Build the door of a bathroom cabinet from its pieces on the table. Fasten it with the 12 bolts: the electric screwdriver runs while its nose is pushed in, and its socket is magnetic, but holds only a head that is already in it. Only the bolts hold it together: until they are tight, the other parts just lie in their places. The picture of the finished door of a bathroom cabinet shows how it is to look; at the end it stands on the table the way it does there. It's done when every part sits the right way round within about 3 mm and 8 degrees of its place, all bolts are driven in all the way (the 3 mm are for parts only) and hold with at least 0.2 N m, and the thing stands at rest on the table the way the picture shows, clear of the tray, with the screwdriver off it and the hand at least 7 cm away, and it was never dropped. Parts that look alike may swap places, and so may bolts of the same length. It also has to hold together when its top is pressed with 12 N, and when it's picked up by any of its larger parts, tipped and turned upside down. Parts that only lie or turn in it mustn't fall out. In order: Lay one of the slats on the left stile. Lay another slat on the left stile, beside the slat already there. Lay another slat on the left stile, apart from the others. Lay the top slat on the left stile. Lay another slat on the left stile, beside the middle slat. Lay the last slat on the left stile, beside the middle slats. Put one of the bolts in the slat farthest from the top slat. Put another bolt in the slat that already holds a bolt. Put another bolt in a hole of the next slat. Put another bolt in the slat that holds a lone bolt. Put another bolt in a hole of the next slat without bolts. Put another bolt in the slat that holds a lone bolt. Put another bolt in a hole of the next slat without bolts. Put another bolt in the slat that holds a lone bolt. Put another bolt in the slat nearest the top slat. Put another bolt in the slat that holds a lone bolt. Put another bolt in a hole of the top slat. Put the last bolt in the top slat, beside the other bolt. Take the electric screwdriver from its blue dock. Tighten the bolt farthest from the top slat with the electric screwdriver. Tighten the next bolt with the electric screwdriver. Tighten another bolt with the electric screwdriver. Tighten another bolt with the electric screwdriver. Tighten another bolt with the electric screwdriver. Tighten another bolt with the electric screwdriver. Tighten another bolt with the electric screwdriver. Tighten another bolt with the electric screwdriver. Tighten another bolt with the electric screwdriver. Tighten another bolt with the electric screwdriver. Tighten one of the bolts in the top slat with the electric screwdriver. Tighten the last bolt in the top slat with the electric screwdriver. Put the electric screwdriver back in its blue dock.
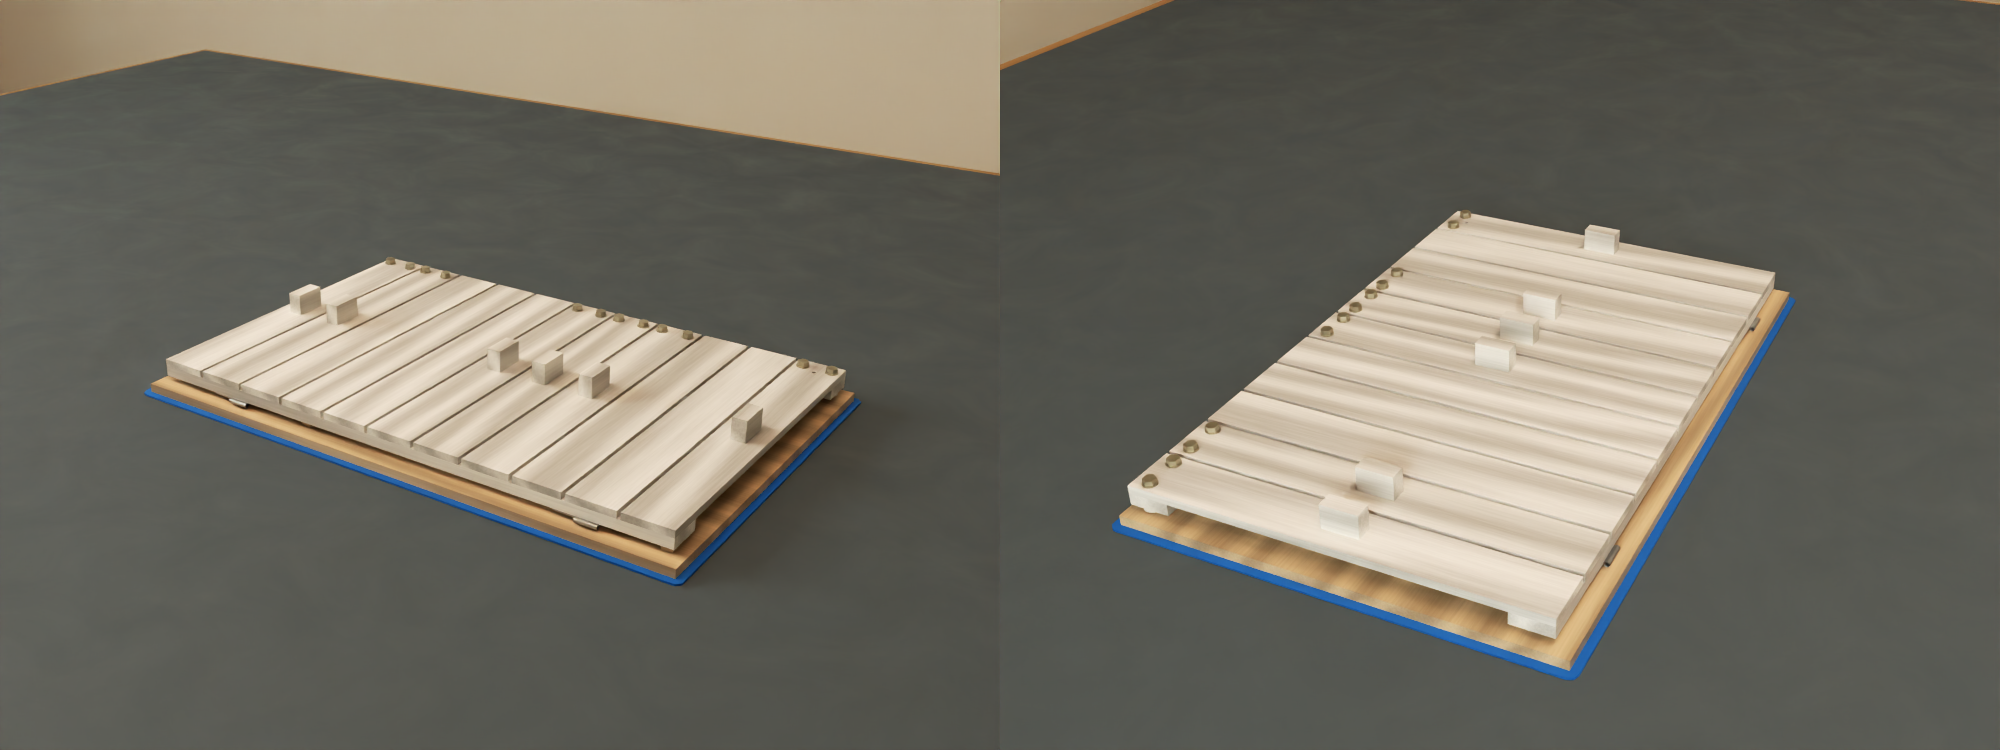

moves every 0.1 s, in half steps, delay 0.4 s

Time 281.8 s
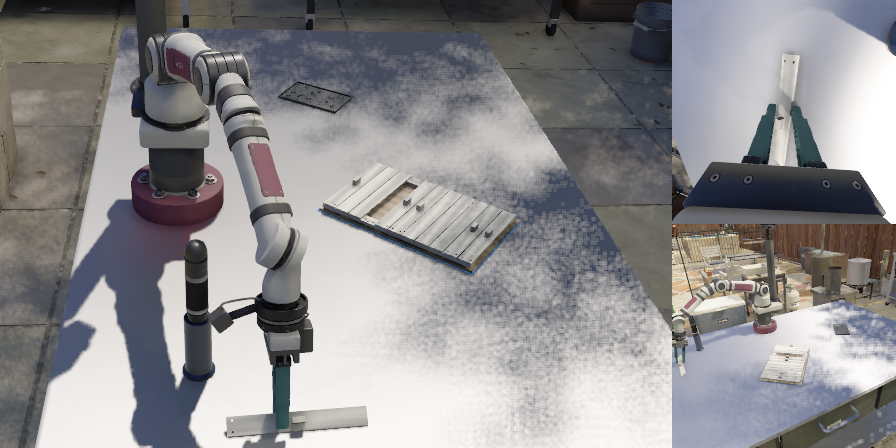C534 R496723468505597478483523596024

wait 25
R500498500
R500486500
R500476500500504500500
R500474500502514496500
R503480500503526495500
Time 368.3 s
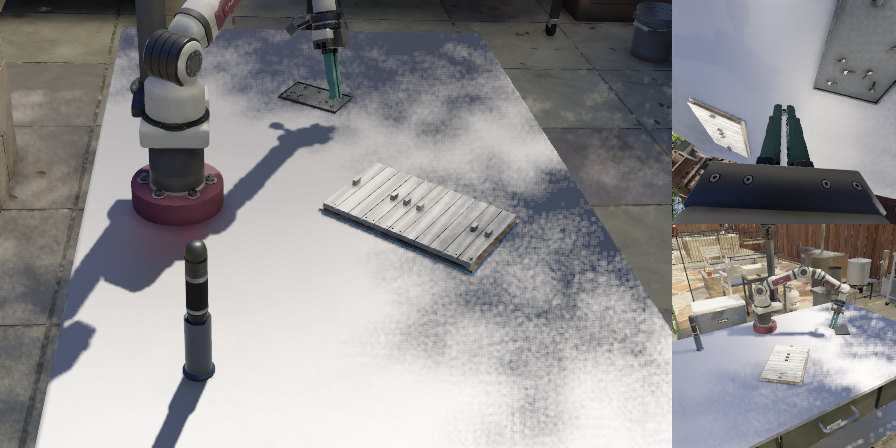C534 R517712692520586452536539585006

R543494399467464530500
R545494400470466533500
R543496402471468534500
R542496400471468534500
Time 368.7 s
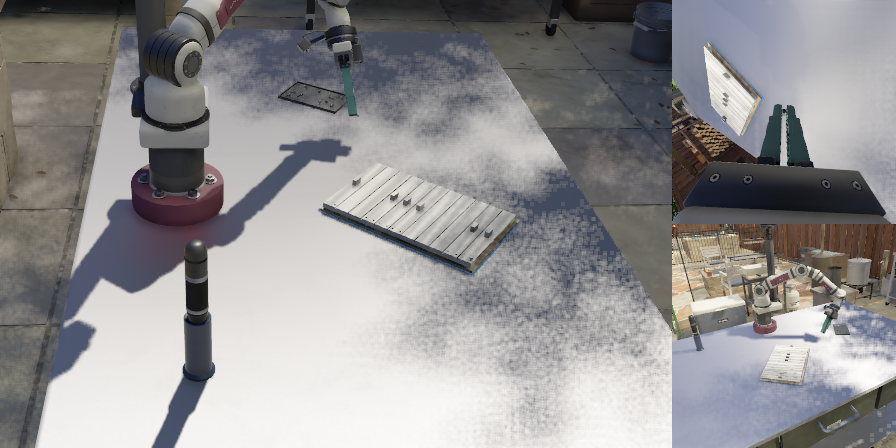C534 R526710671521577439501562578006

R542494400473468536500
R540494401475472536500
R540494401477474538500
R542494400478474539500
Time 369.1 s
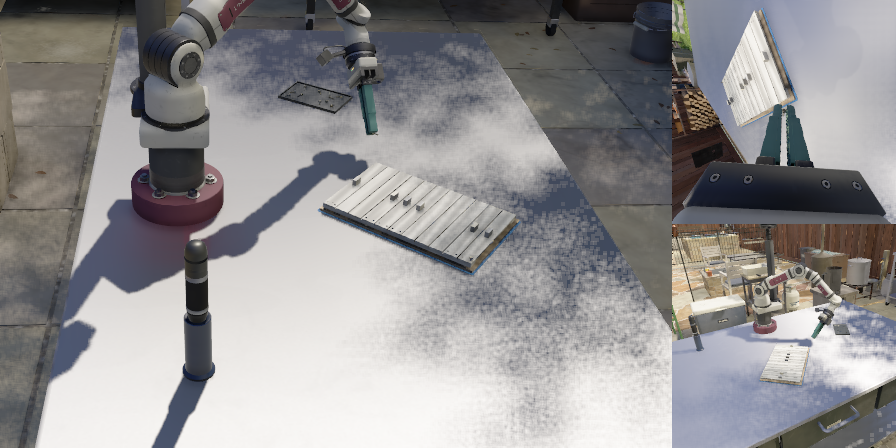C534 R535709650520568430467572561006

R540496401480474538500
R541496403481476537500
R541496403482478538500
R541496403482478538500
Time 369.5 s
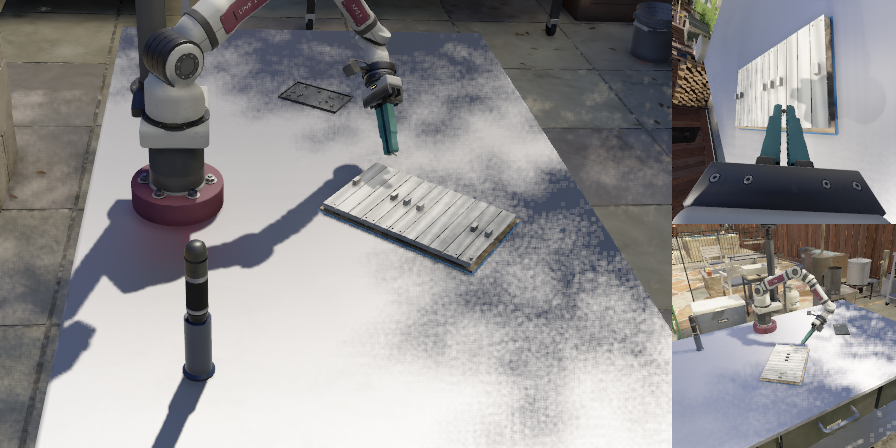C534 R545708626516560422434565536006

R541496403484478537500
R541496403484480537500
R541496403485480538500
R541494403487480537500
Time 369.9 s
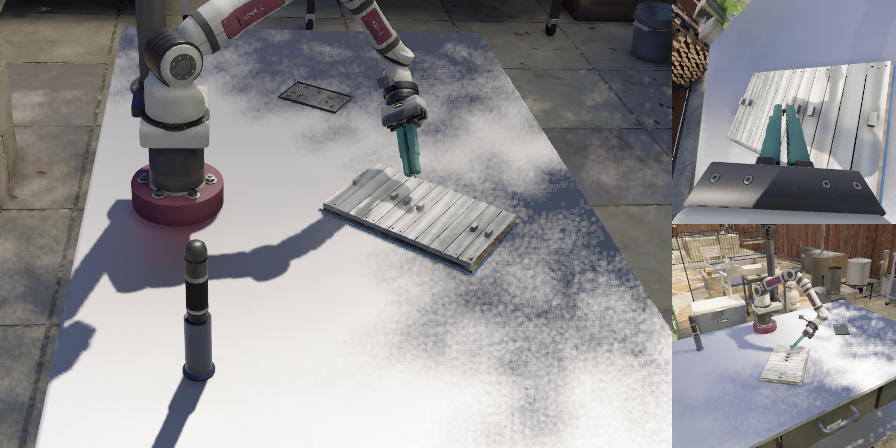C534 R553708608513555418415549519006

R543492404487480534500
R541500409486480533500
R536512418486482530500
R525528443491488520500
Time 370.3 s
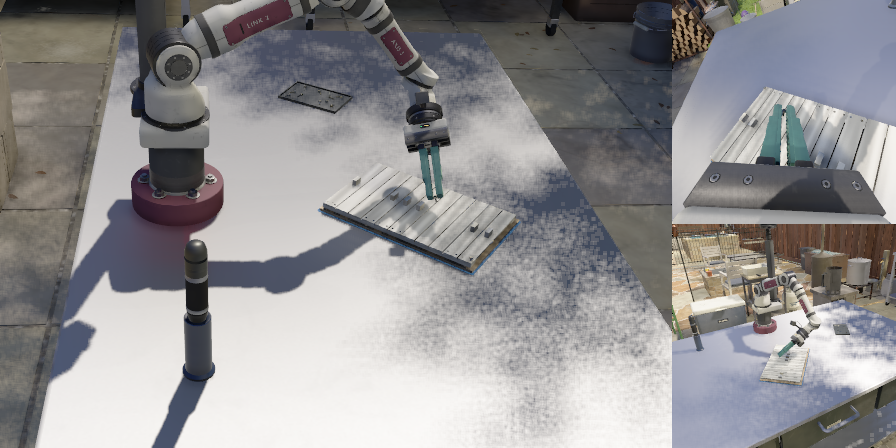C534 R562707588510550414403524503006

R516542469495492509500
R508544488
R503534497
R501518502
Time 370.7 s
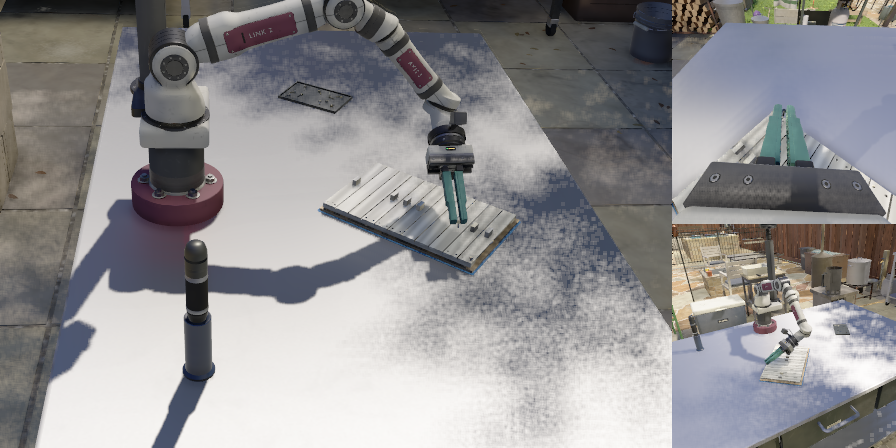C534 R569708570509544411401501490006

hold
R500502500
hold
hold
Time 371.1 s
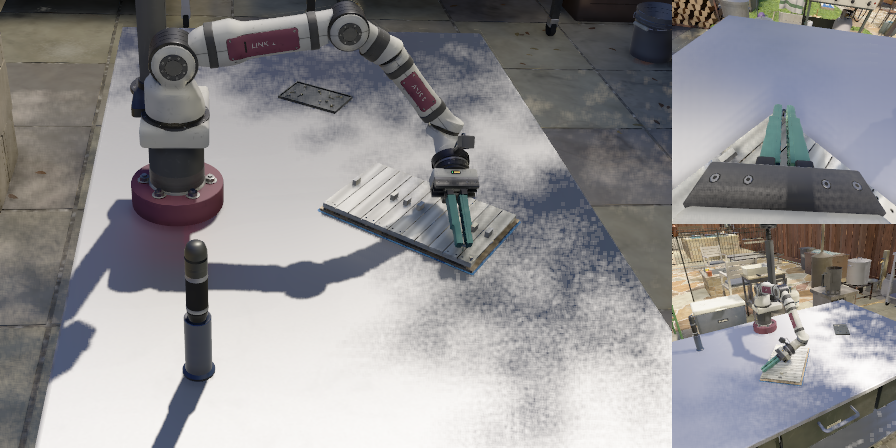C534 R571716567511543410401498487006

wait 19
R500502500
R501506502
R501506502
R500506500
R502506499
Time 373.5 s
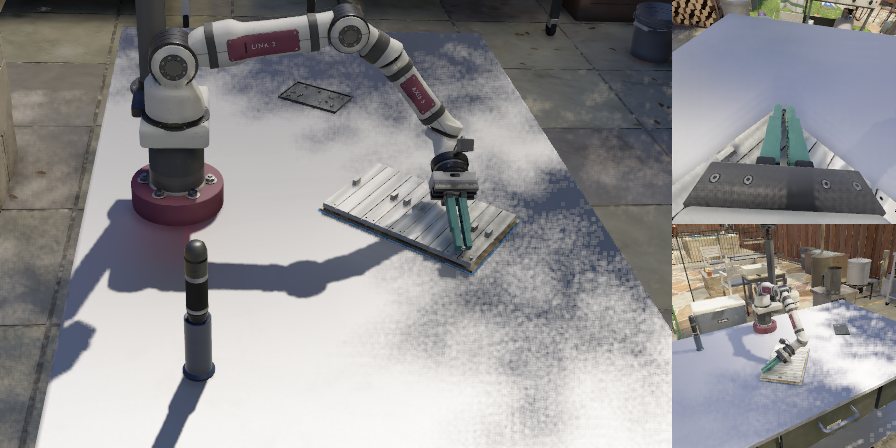C534 R571717567511543411401498487006

hold
R500504500
hold
hold
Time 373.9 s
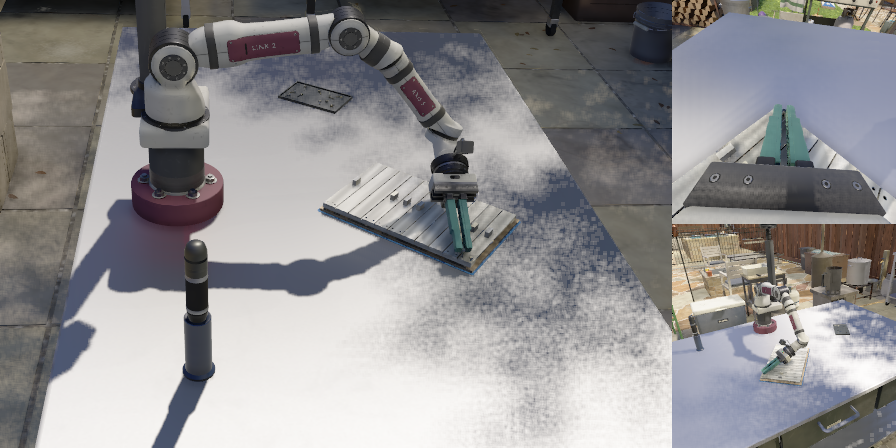C534 R571718567511543411401498487006

hold
hold
hold
hold
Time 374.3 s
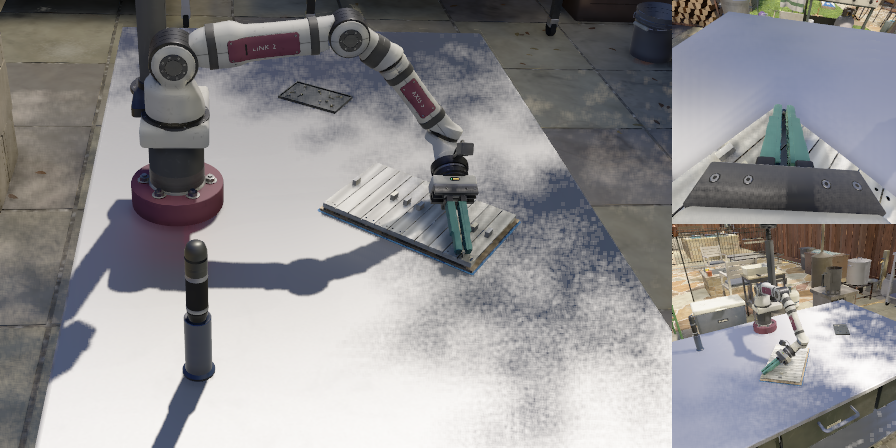C534 R571719567511543411401498487006

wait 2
R500502500
hold
R500502500
R500504500
hold
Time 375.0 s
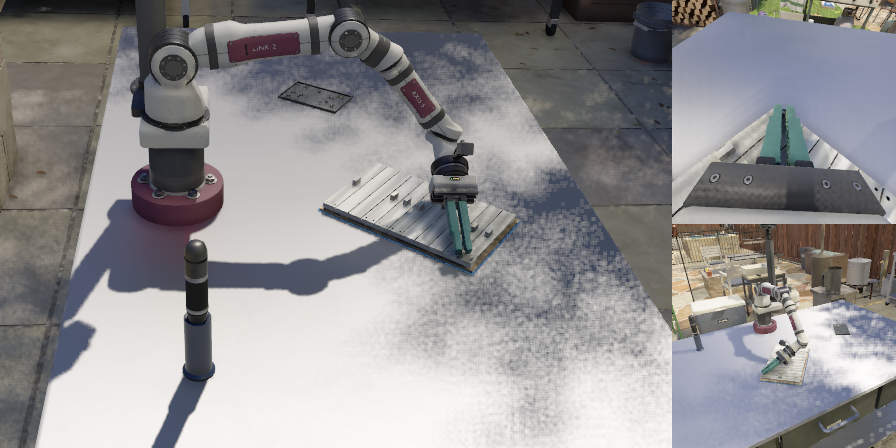C534 R571719567511543411401498487006

R500502500
hold
hold
hold
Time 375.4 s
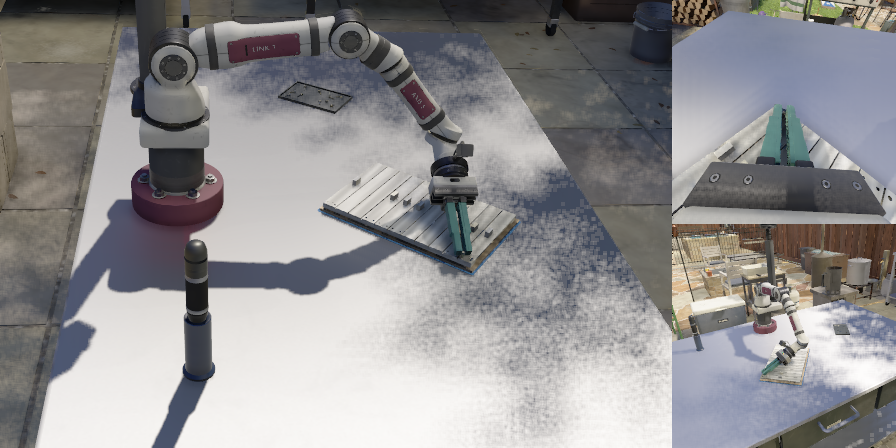C534 R571720567511543411401498487006

hold
hold
hold
hold
R500500500500500500514
R500500500500500500505
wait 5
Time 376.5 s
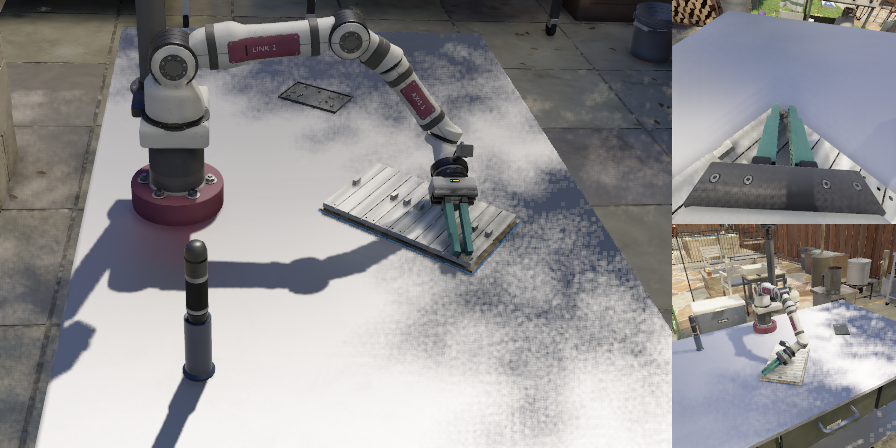C534 R571720567511543411401498487020

hold
hold
hold
hold
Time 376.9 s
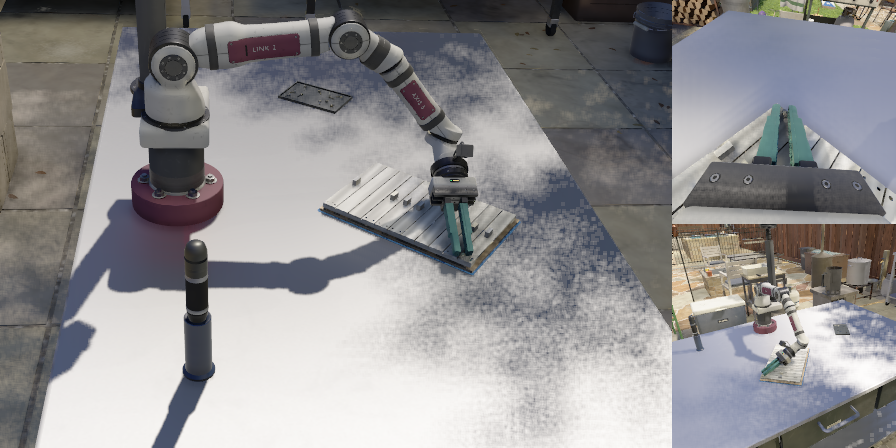C534 R571720567511543411401498487011

hold
hold
hold
hold
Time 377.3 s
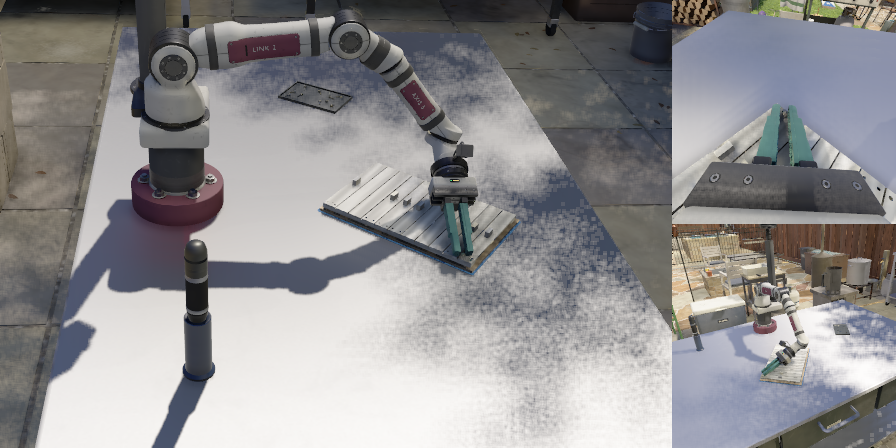C534 R571720567511543411401498487011

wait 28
R501496502
R499486506
R497470513501500502500
R494452524501500504500
R486446540502498509500
R472464563507494518500
R460486583509490526500
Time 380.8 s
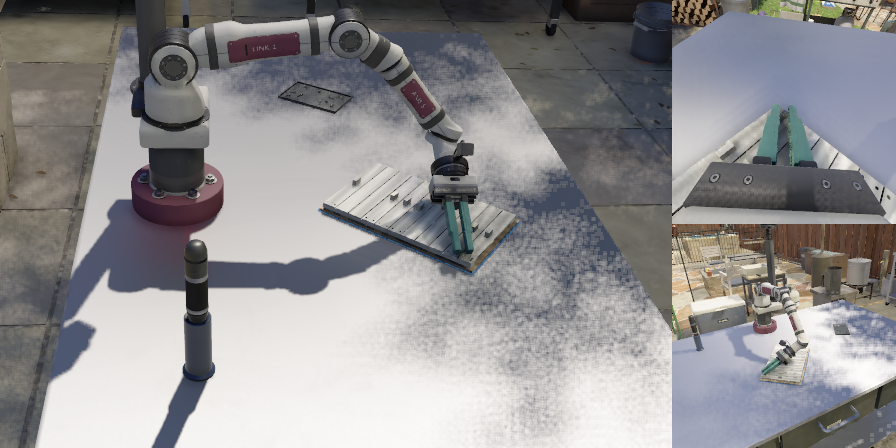C534 R571718568511544411401498487011

R455498592510488531500
R453502594513488531500
R452504595514488530500
R452504595514488530500
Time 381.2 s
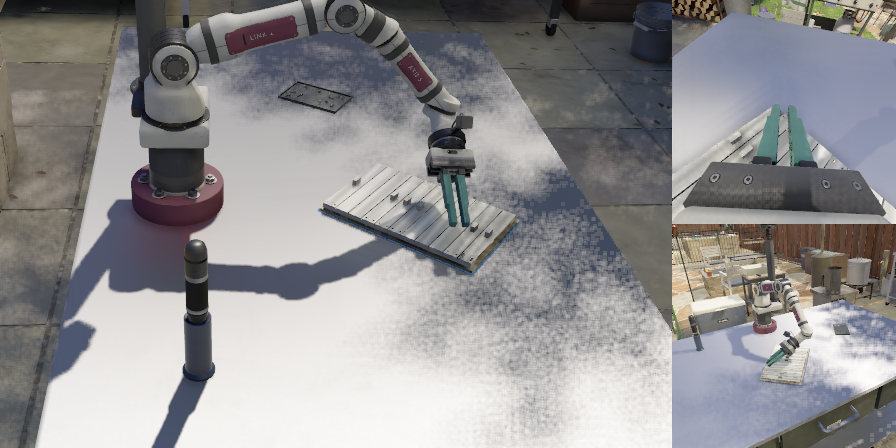C534 R567709579510548413402490483011

R452504595514486530500
R454504595515486527500
R453504597515486527500
R453506597517484527500
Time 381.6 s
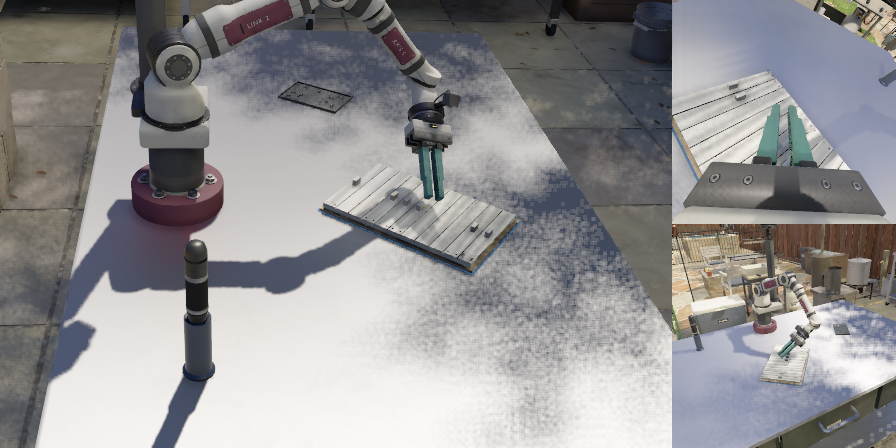C534 R555709602507558419410469471011

R451506598519484526500
R451504598518484524500
R453504599518482524500
R453504599520482525500
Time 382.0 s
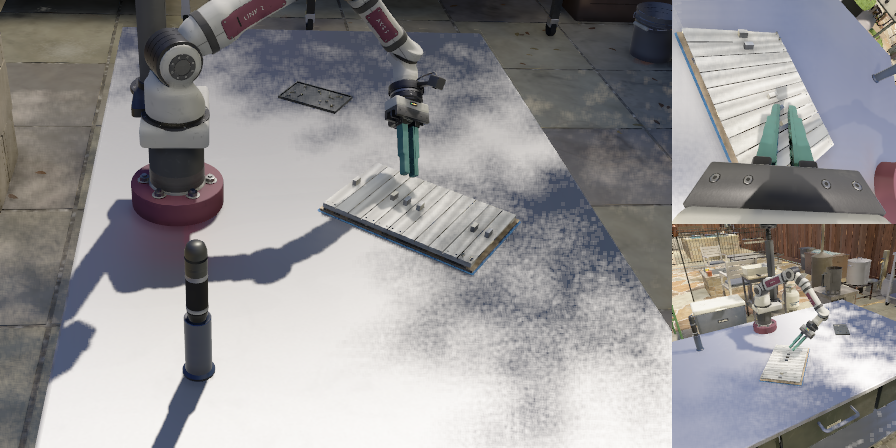C534 R546710619504565424420457459011

R453504599522482523500
R453504599522482523500
R453506599524482522500
R453506599524482522500
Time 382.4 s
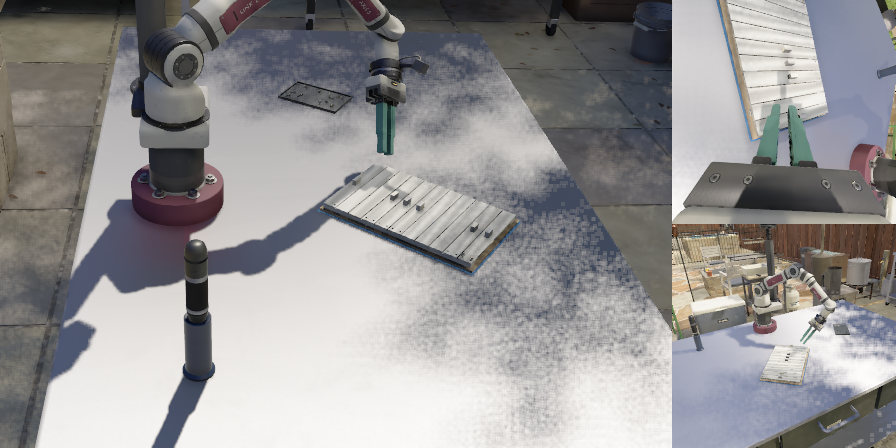C534 R536710640502575433434451443011

R450504599525480521500
R450504599525480521500
R451504601525480521500
R451506601528480521500
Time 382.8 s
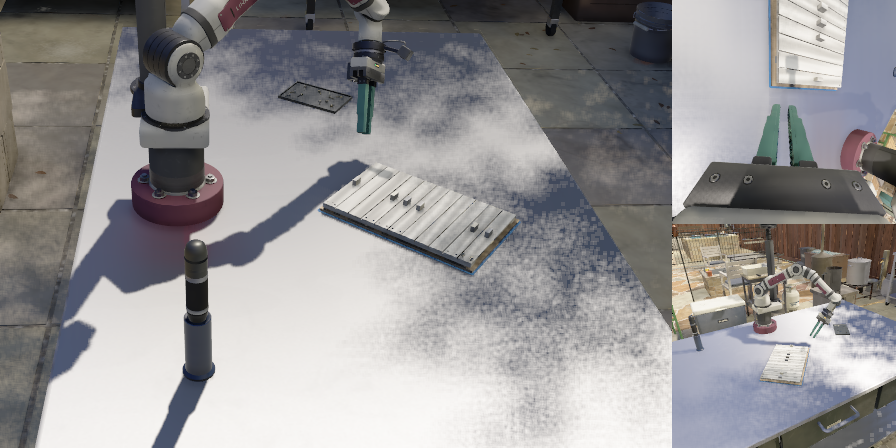C534 R524711664496585447453452426011

R453506599528480521500
R453502599529480520500
R451502598528480518500
R453500597530480517500
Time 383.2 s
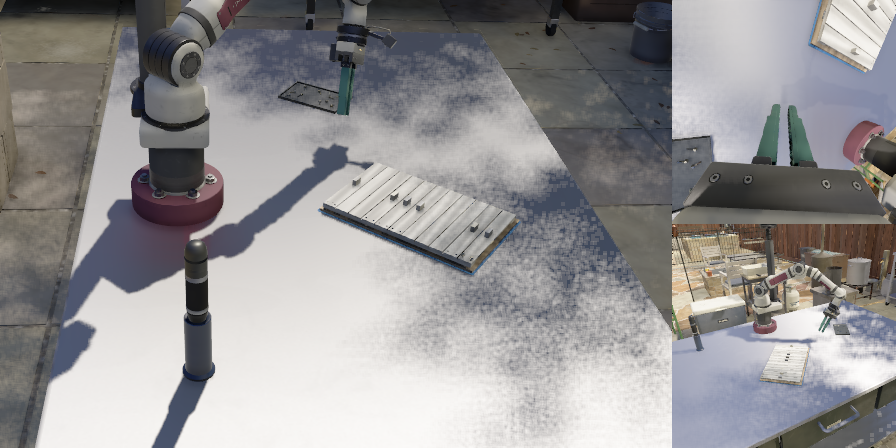C534 R513712685490592461472460413011

R455500592530478517500
R456500591530478517500
R456504591530480514500
R457510586529482513500
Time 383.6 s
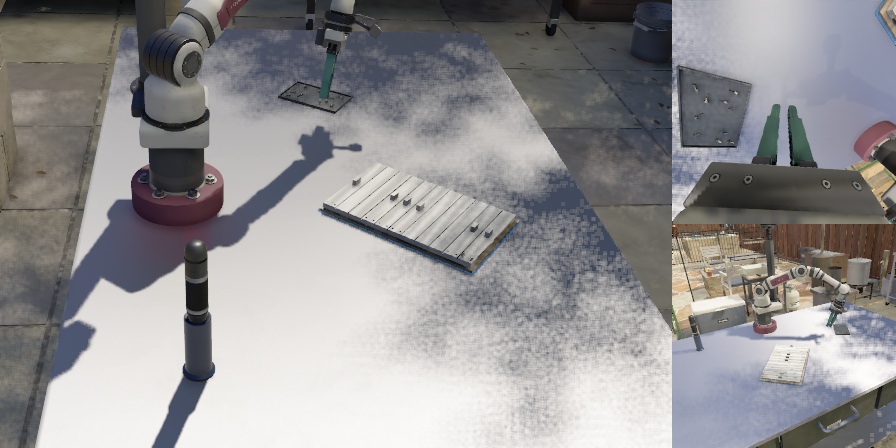C534 R504712703483595475488473404011

R467528567522486510500
R479544544513490510500
R491546520
R498536507
